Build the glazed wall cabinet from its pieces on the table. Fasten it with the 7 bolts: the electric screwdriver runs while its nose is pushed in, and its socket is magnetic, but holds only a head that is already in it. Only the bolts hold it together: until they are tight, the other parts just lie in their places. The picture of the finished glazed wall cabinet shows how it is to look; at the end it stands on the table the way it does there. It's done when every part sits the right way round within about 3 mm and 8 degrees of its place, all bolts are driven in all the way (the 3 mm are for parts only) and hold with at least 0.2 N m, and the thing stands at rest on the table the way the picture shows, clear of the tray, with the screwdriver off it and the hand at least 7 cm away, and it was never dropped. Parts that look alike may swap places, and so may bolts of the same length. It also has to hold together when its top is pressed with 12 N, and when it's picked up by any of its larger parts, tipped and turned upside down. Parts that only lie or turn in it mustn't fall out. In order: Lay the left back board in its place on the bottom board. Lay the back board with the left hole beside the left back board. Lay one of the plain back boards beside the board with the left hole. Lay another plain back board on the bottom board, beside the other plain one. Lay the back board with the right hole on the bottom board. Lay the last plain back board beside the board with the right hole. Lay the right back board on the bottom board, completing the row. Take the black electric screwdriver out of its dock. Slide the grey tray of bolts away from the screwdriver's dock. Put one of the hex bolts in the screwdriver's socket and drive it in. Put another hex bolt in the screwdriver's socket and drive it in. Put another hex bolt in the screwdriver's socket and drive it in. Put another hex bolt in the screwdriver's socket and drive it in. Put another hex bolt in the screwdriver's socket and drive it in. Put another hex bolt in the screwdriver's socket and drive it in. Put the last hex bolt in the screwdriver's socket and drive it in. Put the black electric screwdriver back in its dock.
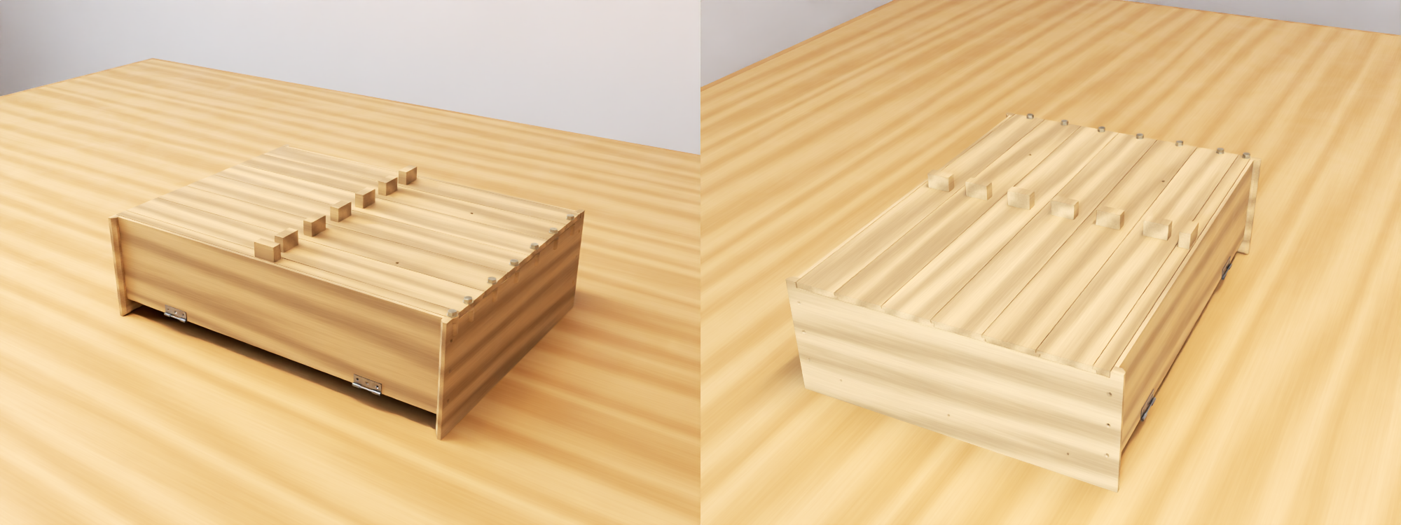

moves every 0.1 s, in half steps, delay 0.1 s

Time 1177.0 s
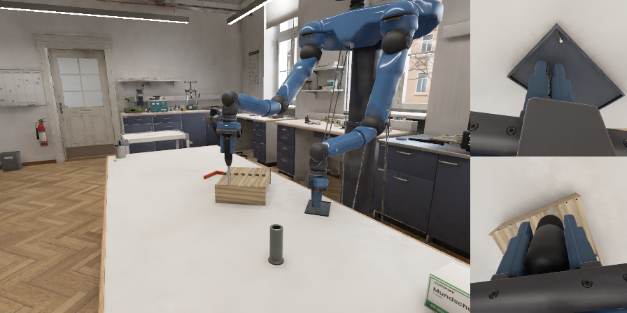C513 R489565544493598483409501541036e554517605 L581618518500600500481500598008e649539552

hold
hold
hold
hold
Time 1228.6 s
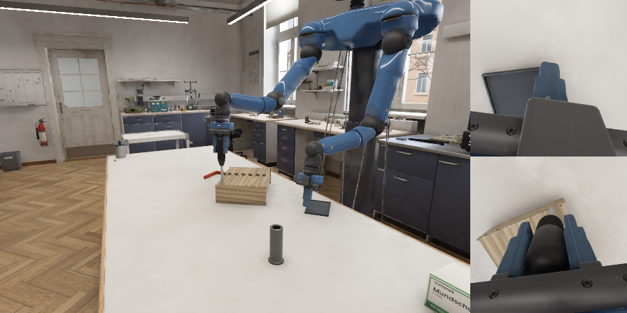C513 R481565545493598483409500540036e548512604 L569616515484597480422500563000e650540555

R500520500
hold
R500518500
hold
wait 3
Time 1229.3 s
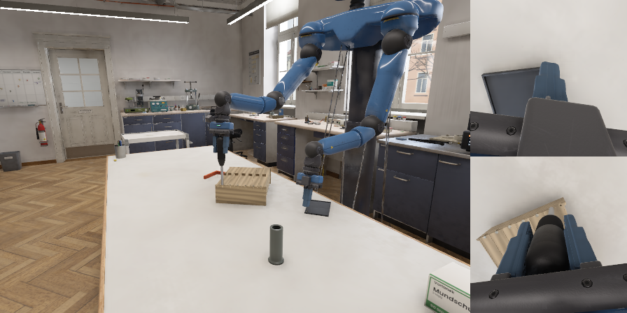C513 R481565545493598483409500540036e548512604 L569616515484597480422500563000e650540555

hold
hold
hold
hold
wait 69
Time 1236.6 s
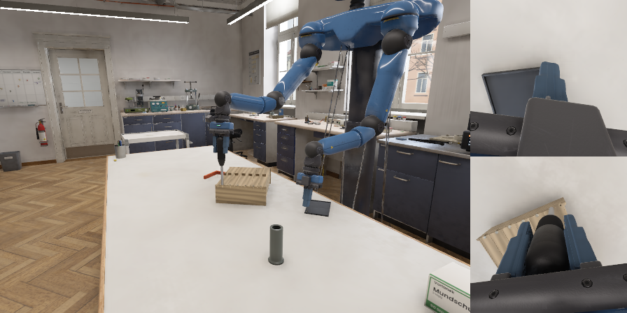C513 R481565545493598483409500540036e548512604 L569616515484597480422500563000e650540555

hold
hold
hold
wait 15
L498506500500506500500
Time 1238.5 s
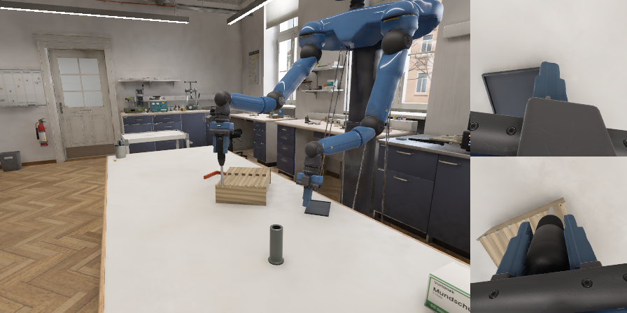C513 R481565545493598483409500540036e548512604 L569616515484597480422500563000e650540555

L496518500500516500500
L494524499500518500500
L496520500500510500500
L498516500500504500500
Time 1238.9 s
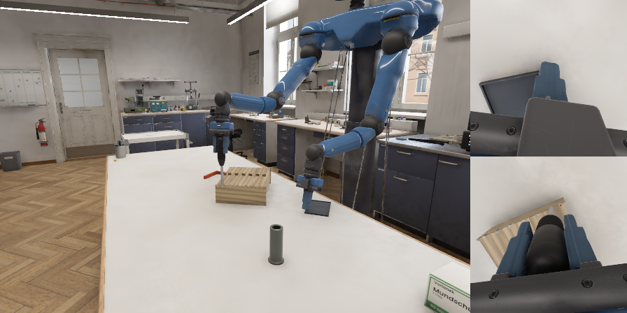C513 R481565545493598483409500540036e548512604 L569620515482597482429500571000e650540555

L502512504
L503508506
L505504507
L509502509
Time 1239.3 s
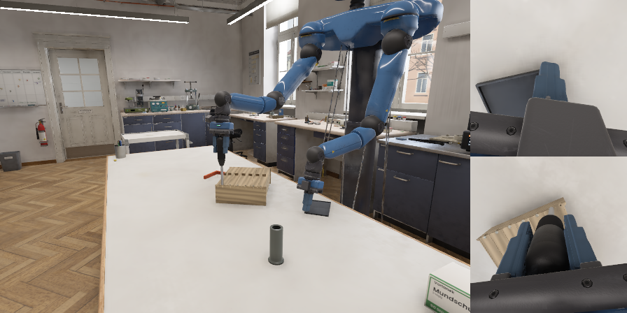C513 R481565545493598483409500540036e548512604 L570622516482597482430500571000e651540555

L513502511
L513502513
L513502513
L513502515
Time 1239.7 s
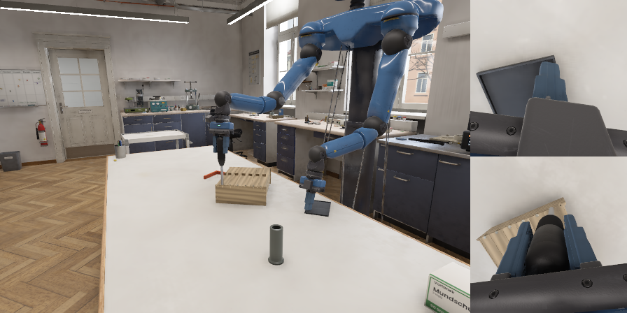C513 R481565545493598483409500540036e548512604 L573622519482597482429500571000e655541557

L511504515
L511504513
L511502513
L511502513
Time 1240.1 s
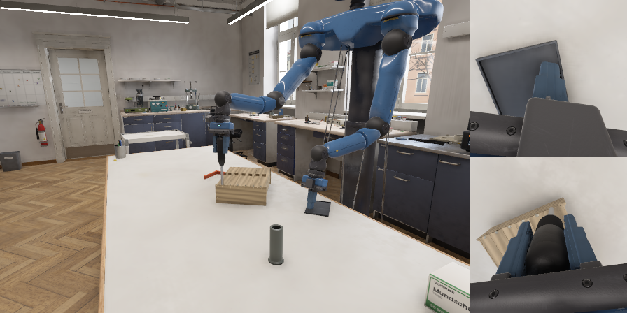C513 R481565545493598483409500540036e548512604 L576622522482597482430500571000e658542559

L511504513
L511504515
L513504515
L515504515
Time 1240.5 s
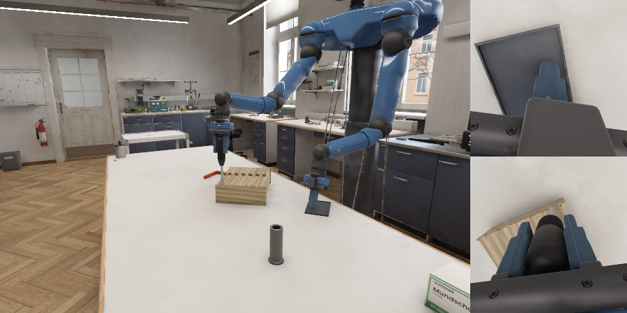C513 R481565545493598483409500540036e548512604 L579622526482597482430500571000e662542561

L515504513
L511496511504500496514
L504486504509500491506
L496482498516500483509
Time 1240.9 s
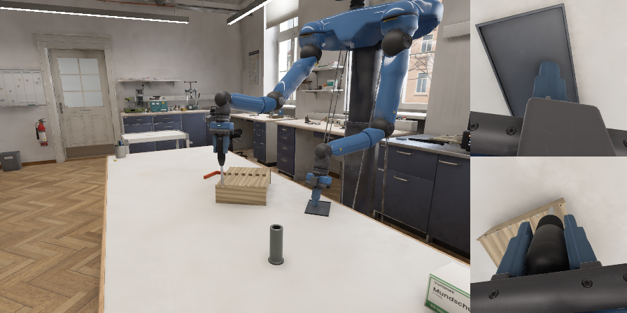C513 R481565545493598483409500540036e548512604 L582620528485598485430500571001e664543561

L494490495527500474500
L496496498527500474500
L496498498515500485500
L498500500505500494500
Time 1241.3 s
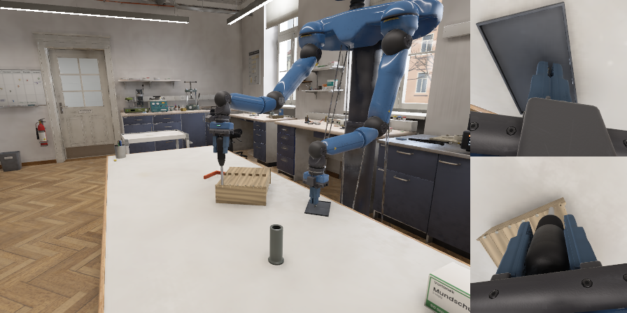C513 R481565545493598483409500540036e548512604 L581618528500600500430499571008e654541556

R500518502
hold
hold
hold
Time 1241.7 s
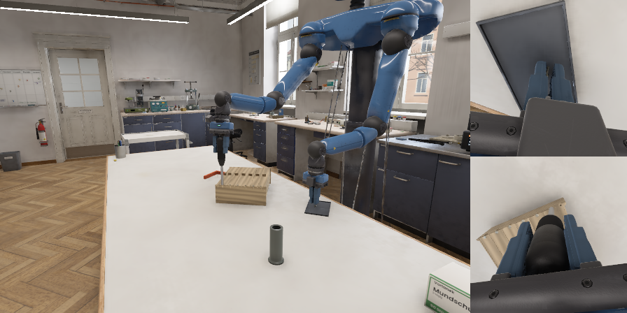C513 R481565546493598483409500540036e548512604 L582618528500600500430500571008e653541556

hold
hold
L498502498
hold
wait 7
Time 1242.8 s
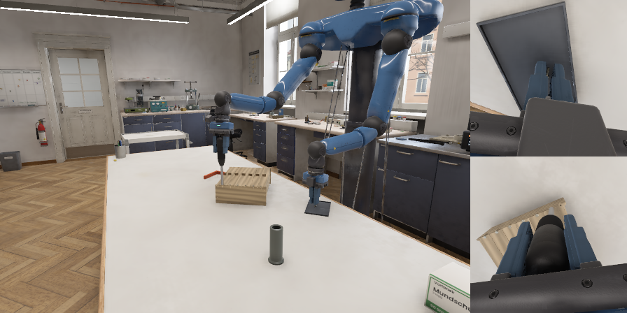C513 R481565546493598483409500540036e548512604 L581618528500600500430500571008e653541556

hold
hold
hold
hold
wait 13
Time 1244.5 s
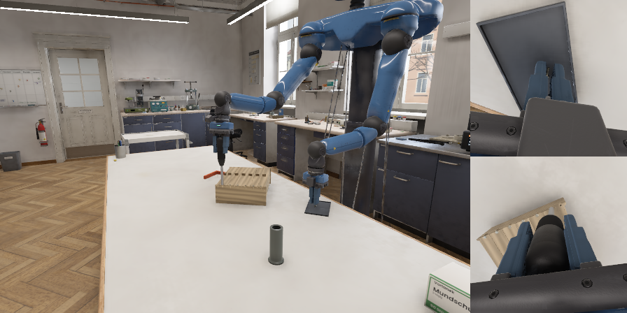C513 R481565546493598483409500540036e548512604 L581618528500600500430500571008e653541556

hold
hold
hold
hold
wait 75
